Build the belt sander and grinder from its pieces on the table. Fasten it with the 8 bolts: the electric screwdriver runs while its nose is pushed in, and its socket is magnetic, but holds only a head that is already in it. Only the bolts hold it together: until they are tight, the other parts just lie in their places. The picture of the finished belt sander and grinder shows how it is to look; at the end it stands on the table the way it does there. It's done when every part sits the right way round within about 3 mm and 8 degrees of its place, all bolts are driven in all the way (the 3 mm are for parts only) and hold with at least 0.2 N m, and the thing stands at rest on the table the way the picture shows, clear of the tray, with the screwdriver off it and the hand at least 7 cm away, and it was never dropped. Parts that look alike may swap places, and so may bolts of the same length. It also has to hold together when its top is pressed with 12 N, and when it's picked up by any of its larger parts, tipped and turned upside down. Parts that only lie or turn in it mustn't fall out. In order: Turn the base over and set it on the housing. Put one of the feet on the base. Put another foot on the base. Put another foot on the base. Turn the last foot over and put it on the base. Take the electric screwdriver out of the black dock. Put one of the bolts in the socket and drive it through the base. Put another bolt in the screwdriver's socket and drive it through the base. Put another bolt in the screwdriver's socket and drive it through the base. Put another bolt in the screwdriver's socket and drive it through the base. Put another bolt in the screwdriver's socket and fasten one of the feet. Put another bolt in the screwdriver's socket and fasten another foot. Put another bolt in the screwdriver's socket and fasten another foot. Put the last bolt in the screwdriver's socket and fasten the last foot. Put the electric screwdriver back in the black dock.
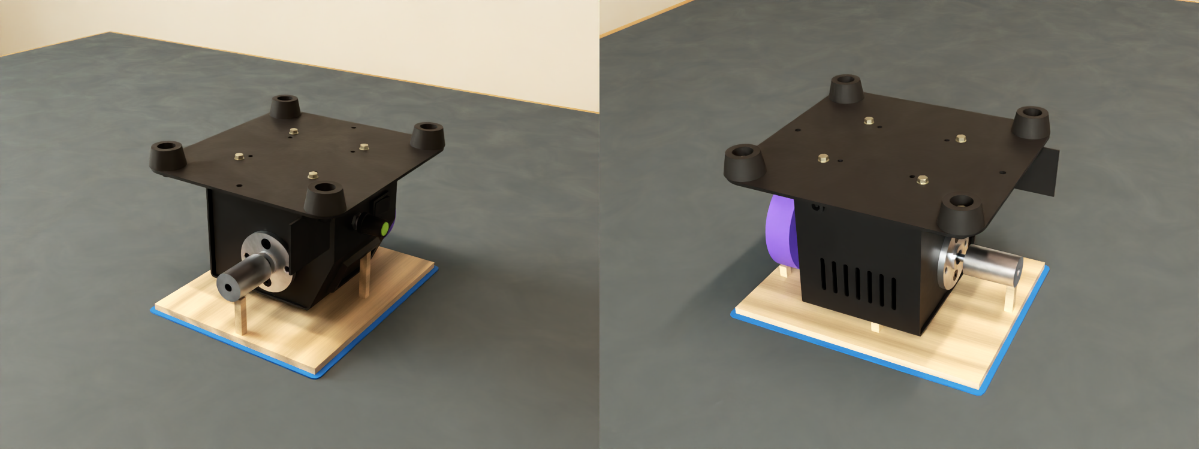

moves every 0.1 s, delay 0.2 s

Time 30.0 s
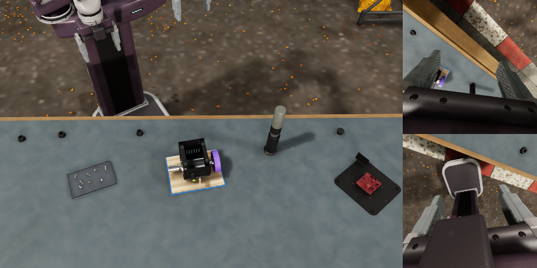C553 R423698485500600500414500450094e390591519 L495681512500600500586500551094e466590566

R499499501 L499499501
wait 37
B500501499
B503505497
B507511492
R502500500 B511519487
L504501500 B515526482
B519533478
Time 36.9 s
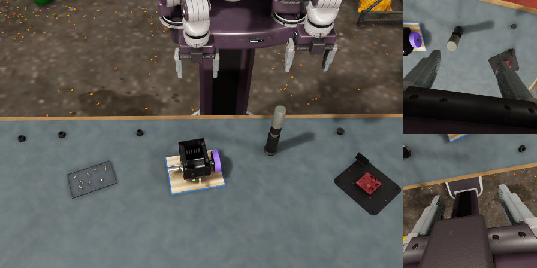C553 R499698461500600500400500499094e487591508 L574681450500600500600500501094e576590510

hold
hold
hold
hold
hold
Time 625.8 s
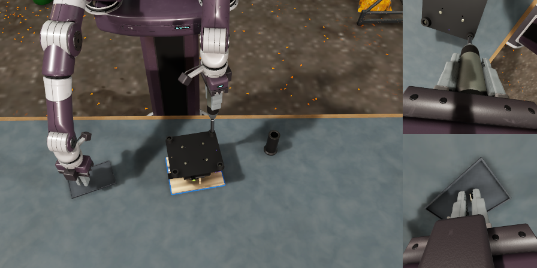C553 R405766407500600500401500515012e411656452 L510705439500600502468499595035e513590478

hold
hold
hold
hold
hold
hold
L500498501
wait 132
R500499501500500500497
R500502501500500500506
R500507500
R500509500
R501508501
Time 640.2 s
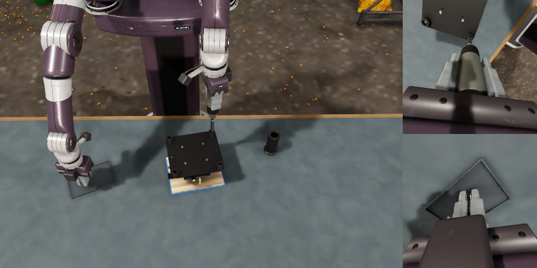C553 R405767407500600500401500515008e411656452 L510705439500600502468499595035e513590478

R501505501
R500501502499500500492
hold
R500500501500500500500
hold
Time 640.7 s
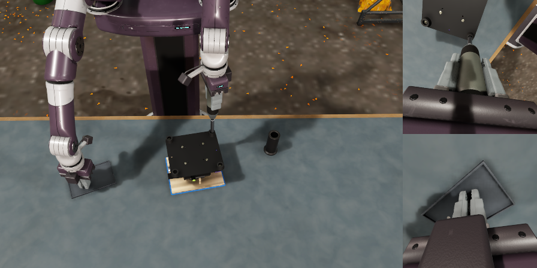C553 R405771407500600500401500515008e411660452 L510705439500600502468499595035e513590478

hold
hold
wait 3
R501493501 L500494501
R502482502500501500500 L500488501
R510476507500507496500 L495485503498500503500
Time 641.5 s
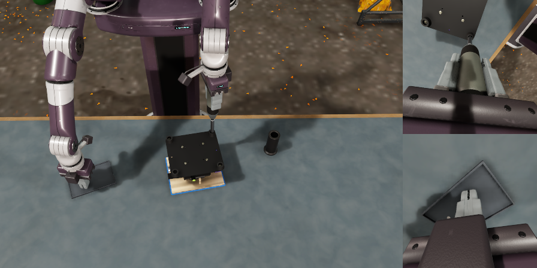C553 R405770407500600500401500515002e411660452 L510704439500600502468499595035e513590478

R523475514501517490500 L487485506497500507500
R532478519502524485500 L476487509496500513500
R535481520503526483500 L467491510494500519500
R536482521505527483500 L464497511493500522500
R537482522506527482500 L466501510493500523500
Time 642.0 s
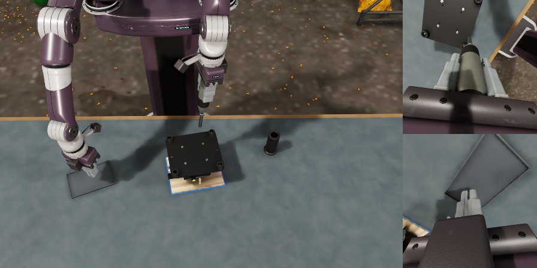C553 R416759413515599499410514541002e412647453 L502698441486599496468499595035e513586484

R538482522507526482500 L472507508494500522500
R537482522509525482500 L480514505494500520500
R536482521511525482500 L487517503494500518500
R535482520511524482500 L491518502494500516500
R531484518511520484500 L494516502495499513500
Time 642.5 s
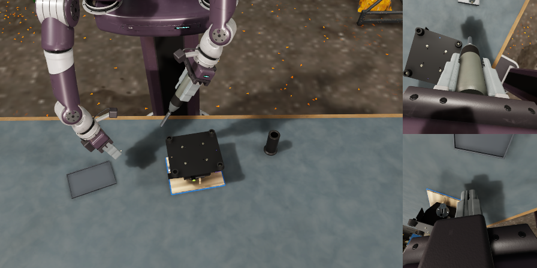C553 R435750424544590497448529580002e413637458 L486703444449585485469498595035e516589482

R526486516510516486500 L496514503496499510500
R520488513508513489500 L496510503497500508500
R515490510506509492500 L497507503498500506500
R510493506504505495500 L498503502499500504500
R504497504502502497500
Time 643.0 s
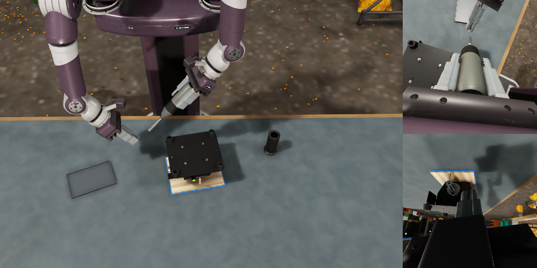C553 R449743432563578494483521596002e415634461 L483711445433571478469499595035e521602473

L500499501
hold
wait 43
L499499501
L494500498
L489501495
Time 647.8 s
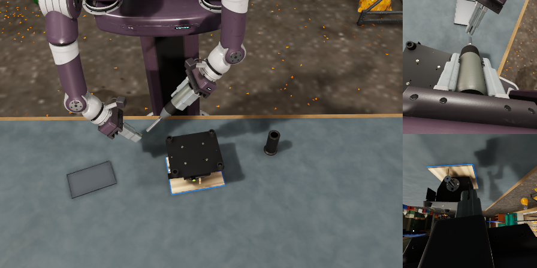C553 R451742433566575494486519597002e415634462 L483712445432570478469499595035e521604472

L490502495
L493502498
L495502500
L496502500
R501498502500500500500 L496503499
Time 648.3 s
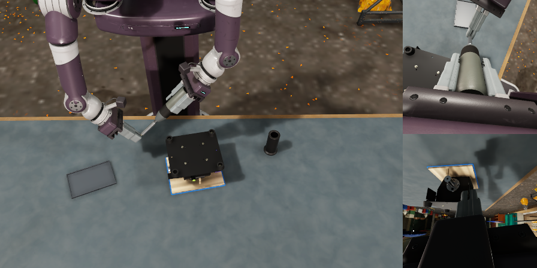C553 R451742433566575494486519597002e415633462 L478713442432570478469499595035e518606470

L495503499
L496501499
hold
L499500500
L501498500
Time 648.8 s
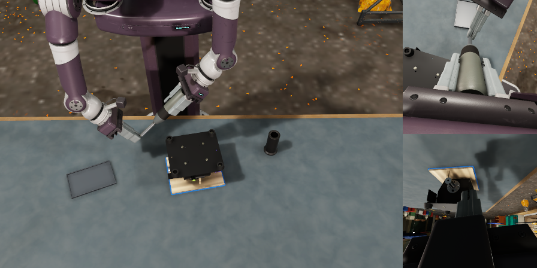C553 R450742433564576494487519597001e415633462 L477714442432570478468499595035e517607469

R502497501 L501497501
L500498501
L500498501
hold
hold
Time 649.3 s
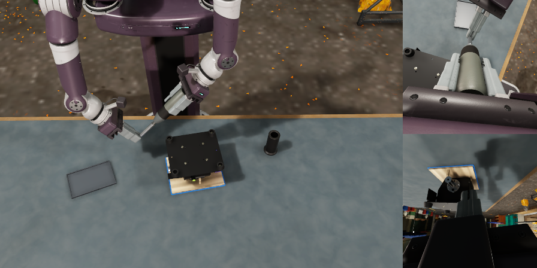C553 R451742433565576494487519597002e415633462 L478714442432570478469499595035e517606470

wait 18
R501500502500500499516
hold
R500499501500500500500
hold
hold
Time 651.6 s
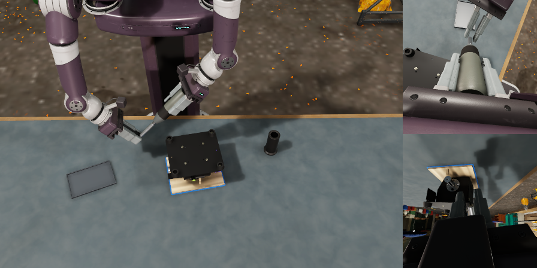C553 R451742433565575494487519597018e415634462 L477714442432570478468499595035e517606470

R498502501 L504495503
R495505500 L508490504
R495505499 L509489504
R495504499 L508491503
L505494503
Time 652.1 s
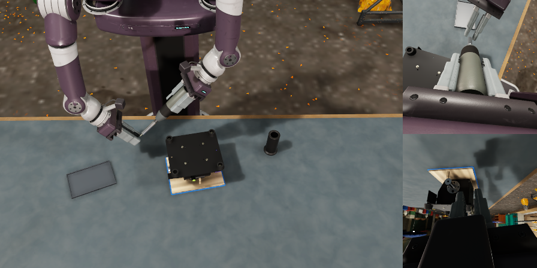C553 R450743433565575494487519597018e414635461 L480712442432570478469499595035e519605471

R499500500
hold
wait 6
R500500501 L500499501
Le501500493
hold
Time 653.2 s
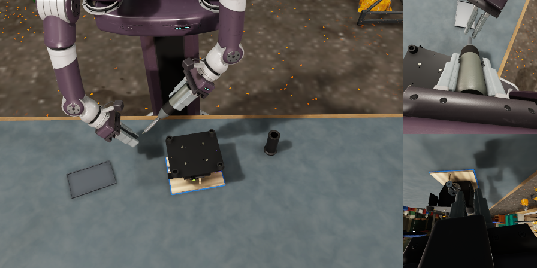C553 R449744432565576494487519597018e413636461 L481710443432570478469499595035e520603472

Le501499489
hold
Le501499488
hold
Le501499490
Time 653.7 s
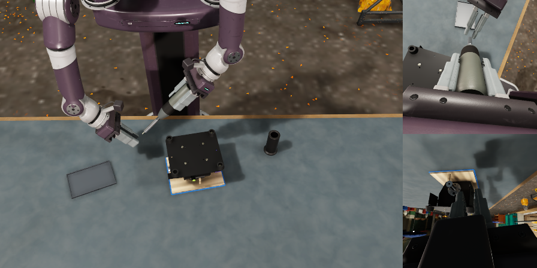C553 R449744432565575494487519597018e413636460 L481710443431569478469499595035e520602468

R500499502
L501497501e501499492
hold
R500498500
hold
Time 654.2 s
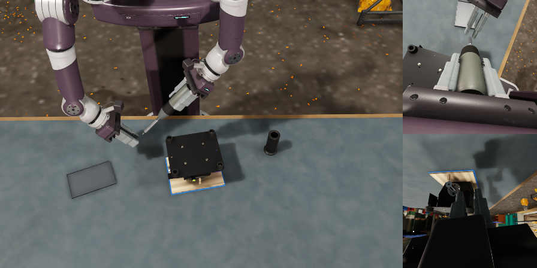C553 R449745433565575495487519597018e413636459 L481710443431569478469499595035e521602464

L500497501
hold
hold
hold
hold
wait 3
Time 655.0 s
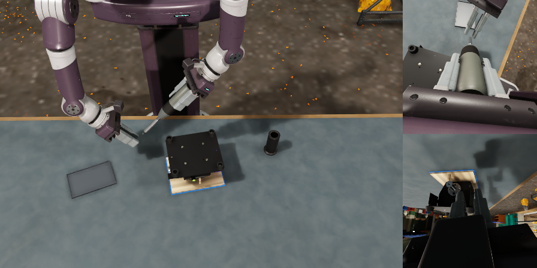C553 R449744432565576494487519597018e413635459 L481710443432570478469499595035e521601463

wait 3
L500497501500500500500
L501492499501500497500
L502486496502500493500
L502479493502500489500
L502473491504500486500
L501469486506500483500
L501471479506500480500
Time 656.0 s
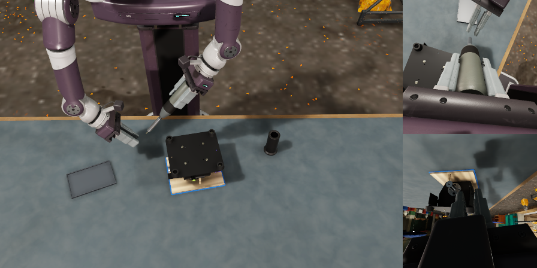C553 R449744432565576494487519597018e413635459 L482705441439577480469500595035e517593468

L502479470505500480500
L501489464504499481500
L501495460504499481500
L502497458504499481500
L503498461503499483500
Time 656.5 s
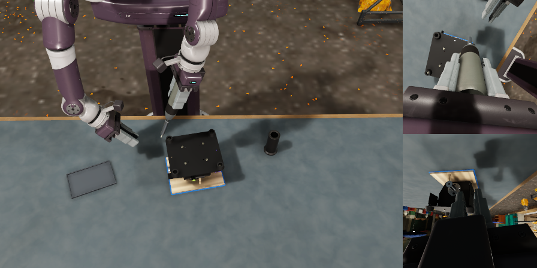C553 R448744432565576494487519597018e413635459 L483694428471595491469499595035e507583474

L503498466502499487500
L501498472501500492500
L499498477
L499500483499500499500
L500502489
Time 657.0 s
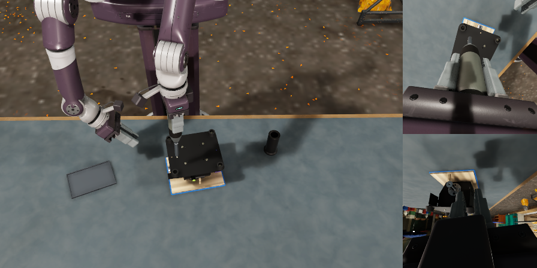C553 R448744432565576494487519597018e413635459 L484694408499600499468501595035e499595464

L500504495
L500505499
L501503501
hold
hold
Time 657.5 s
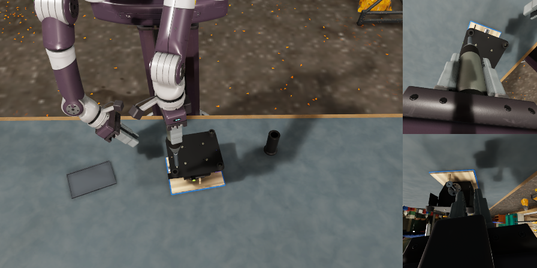C553 R448744432565576494487519597018e413635459 L484696402500600498468502595035e498601460

L500498502
hold
hold
hold
hold
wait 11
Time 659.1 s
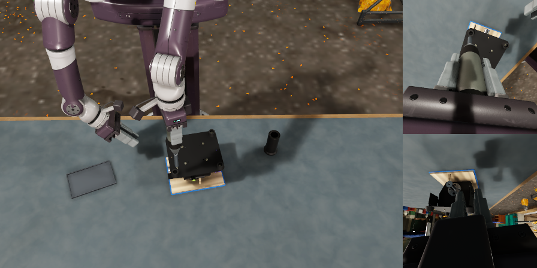C553 R448744432565576494487519597018e413635459 L484697403500600498468502595035e498601460

hold
hold
hold
hold
hold
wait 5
